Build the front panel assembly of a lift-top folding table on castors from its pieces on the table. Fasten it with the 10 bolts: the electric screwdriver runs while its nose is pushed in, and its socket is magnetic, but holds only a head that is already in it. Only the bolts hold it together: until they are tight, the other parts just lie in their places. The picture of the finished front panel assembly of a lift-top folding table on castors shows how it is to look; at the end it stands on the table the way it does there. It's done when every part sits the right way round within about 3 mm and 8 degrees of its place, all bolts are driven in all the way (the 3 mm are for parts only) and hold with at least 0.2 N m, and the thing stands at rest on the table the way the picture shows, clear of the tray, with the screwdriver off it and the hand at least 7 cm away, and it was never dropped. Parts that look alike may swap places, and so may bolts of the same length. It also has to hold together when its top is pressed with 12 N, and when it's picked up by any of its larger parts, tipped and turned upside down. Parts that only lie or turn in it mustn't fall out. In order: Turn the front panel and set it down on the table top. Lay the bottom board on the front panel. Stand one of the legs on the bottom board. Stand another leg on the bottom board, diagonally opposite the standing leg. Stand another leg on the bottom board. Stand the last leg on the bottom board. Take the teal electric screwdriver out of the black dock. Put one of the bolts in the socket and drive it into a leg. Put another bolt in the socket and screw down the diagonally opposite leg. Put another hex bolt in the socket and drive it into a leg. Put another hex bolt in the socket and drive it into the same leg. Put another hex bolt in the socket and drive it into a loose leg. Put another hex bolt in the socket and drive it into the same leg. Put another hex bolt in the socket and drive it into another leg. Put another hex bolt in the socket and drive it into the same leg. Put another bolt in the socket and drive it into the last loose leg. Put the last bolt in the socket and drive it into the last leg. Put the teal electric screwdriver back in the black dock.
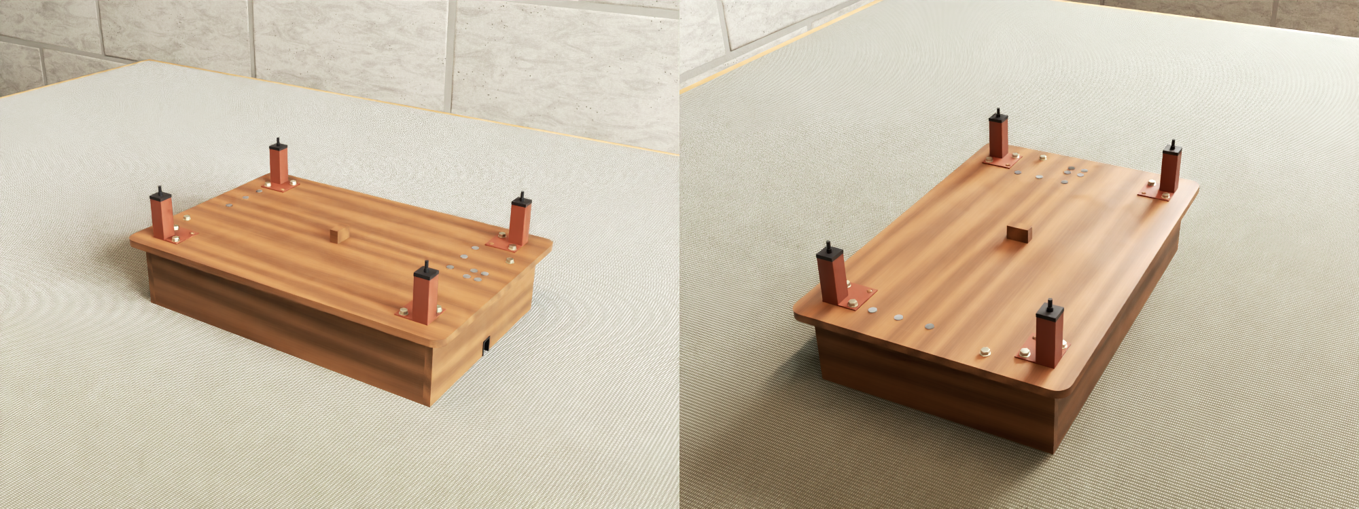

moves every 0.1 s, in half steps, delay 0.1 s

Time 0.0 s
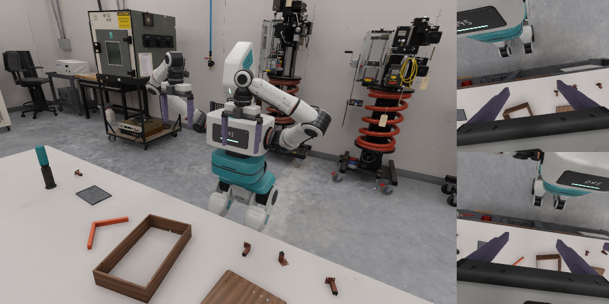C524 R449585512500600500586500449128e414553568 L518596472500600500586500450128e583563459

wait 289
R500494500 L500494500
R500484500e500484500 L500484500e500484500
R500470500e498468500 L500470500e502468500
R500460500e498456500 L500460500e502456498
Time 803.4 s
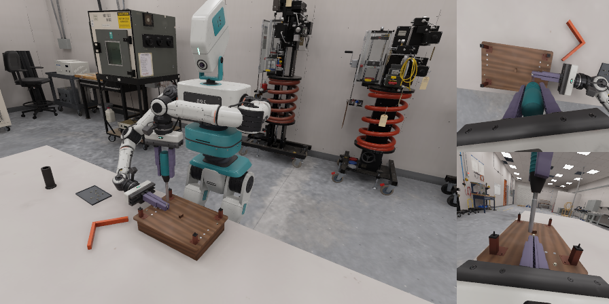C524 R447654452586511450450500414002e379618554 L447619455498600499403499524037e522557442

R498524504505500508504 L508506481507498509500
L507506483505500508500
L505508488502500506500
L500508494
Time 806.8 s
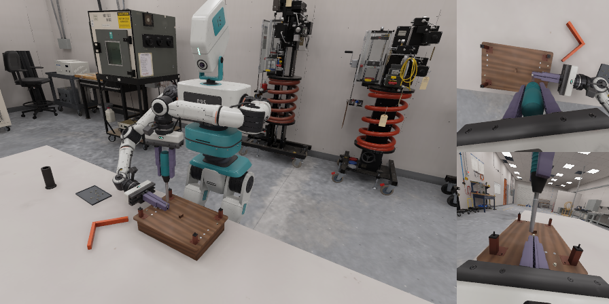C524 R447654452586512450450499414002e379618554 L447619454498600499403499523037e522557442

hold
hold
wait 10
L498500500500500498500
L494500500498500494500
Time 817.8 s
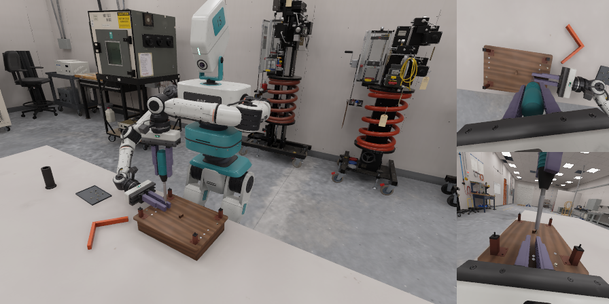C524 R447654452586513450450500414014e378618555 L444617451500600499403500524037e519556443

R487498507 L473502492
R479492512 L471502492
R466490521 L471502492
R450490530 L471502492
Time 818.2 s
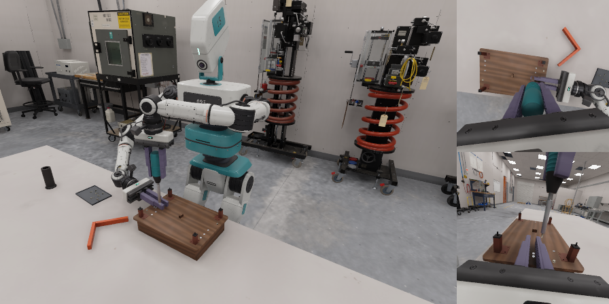C524 R444653454585515450449500414014e376616557 L439618450500600499403500524037e515557444

R435492537e473476534 L471504492500500502500
R425492540504500500500 L471506494
R423494538514502499500 L471506492
R429498536528504496500 L473504490
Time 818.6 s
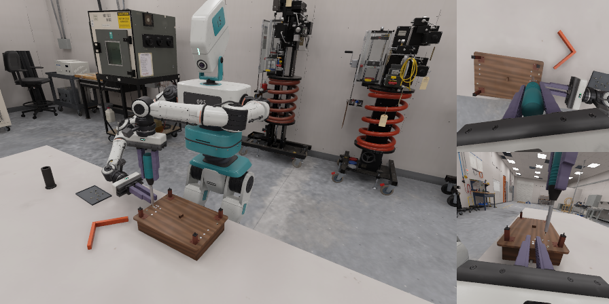C524 R429651462585516450449503414014e371611564 L433619448499600500403499524037e509557446

R438506531546508494500 L477508488
R446512525558514495500 L481512488
R449514520566520497500 L485512485
R449514518570524496495 L487510485
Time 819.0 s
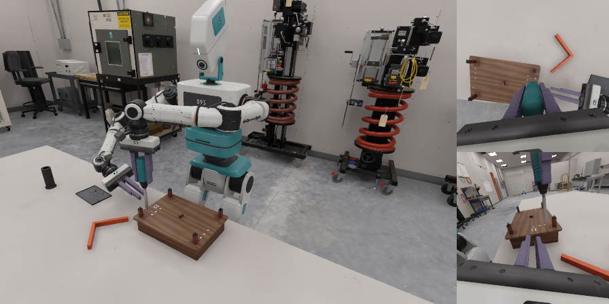C524 R416653469581531451442534426014e364602570 L428622446499600500403499524037e504559448

R449516520570528494500 L491508489
R449516520570532496500 L494504495
R450516522568534496500e484446497
R452516522566538499500
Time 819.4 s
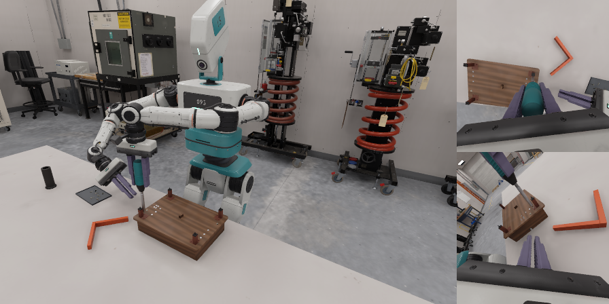C524 R405656473573553457432566467008e359590571 L426624444499600499403499524037e502560449

R450516522564542501500 L500498500
R448514522562546501500
R448514522558550503500
R448514522557552505500
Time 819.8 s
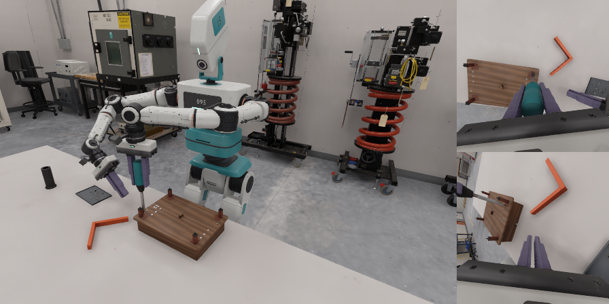C524 R393659478560572465431569524008e357580570 L426624444499600499403499524037e502560449

R446514523555554506500
R446514523551558508500
R446514523547560510500
R448510522543562511500
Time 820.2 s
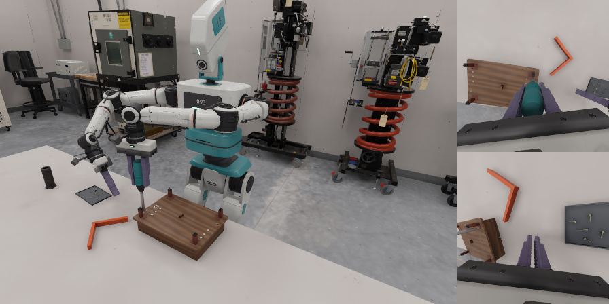C524 R382662483543587475450546573008e356573569 L426624444499600499403499524037e502560449

R446510523541564513500e501468482
R446512525539564515500
R446512523534566517500
R448510522530566520500
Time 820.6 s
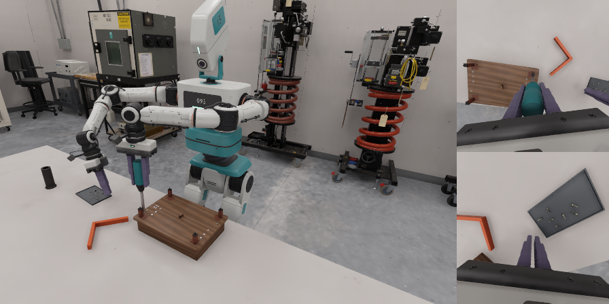C524 R370665488525596486489517598008e356567565 L426623444499600499403499524037e502559449

R454506522526560518500
R461506519519550516500e503496488
R473504514513536513500 Le498498502
R483502509509522509500
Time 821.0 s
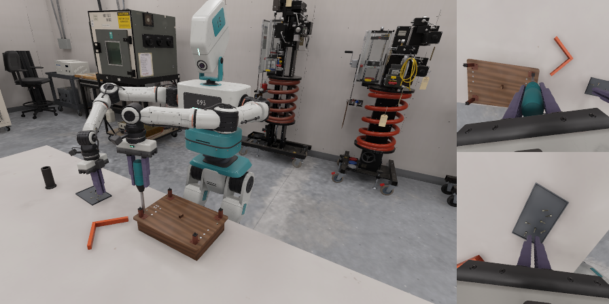C524 R361667492508600496529502596008e357564562 L426624444499600499403499524037e502560449

R492500503504510504500
R498502500
hold
hold
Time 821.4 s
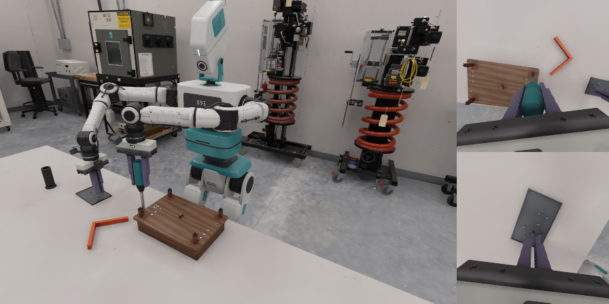C524 R359666493506600498536499593008e357564560 L426624444499600499403499524037e502559449

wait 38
R500500500498500498500
R500504500495500490500 L500500502
R502508500495500482500 L500502502
R500510498492498475500 L498506500
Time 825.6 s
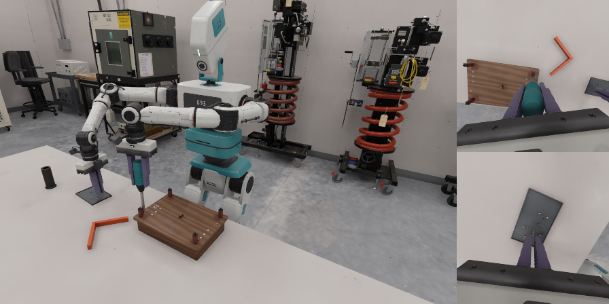C524 R359667493509600497536500593008e357564562 L426624444499600499403499524037e502559449

R498510498488498471500 L498506500
R498510498488500473500 L500504500
R500510500492500481500 L500502500
R502510500495500490500
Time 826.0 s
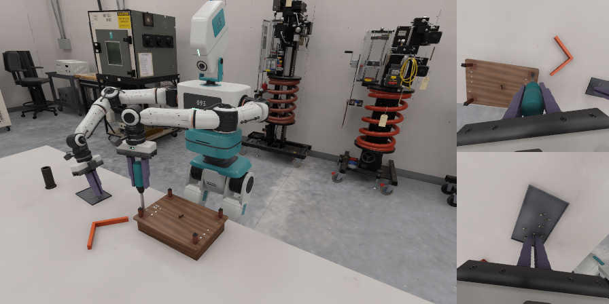C524 R359669492528595489535500594008e356570564 L426625444499600499403499524037e501560449

R502508500 L500498500
R500506502500500500500
R498504500
hold
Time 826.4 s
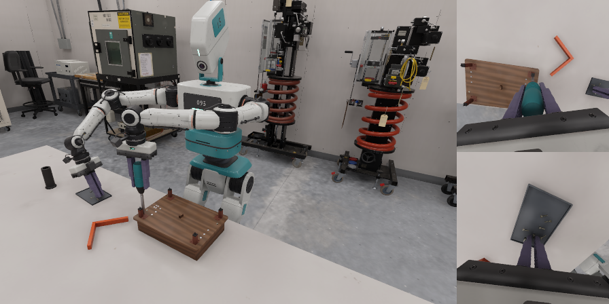C524 R359671493532594488535500594008e356572564 L426626444499600499403499524037e501560449

R500502500
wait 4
R500502500500500500497
L500500500
L500504500
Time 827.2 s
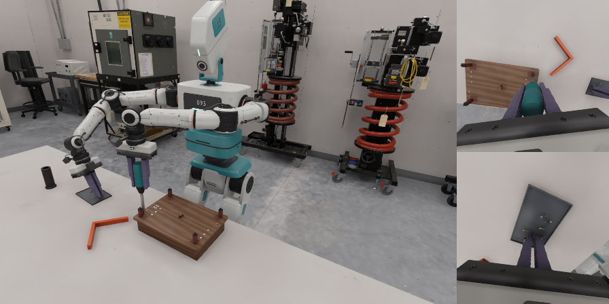C524 R359671492532594488535500594008e357572564 L426626444499600499403499524037e501560449

L500506500
R500502502500500500497 L500506500
L502504500
L500506500
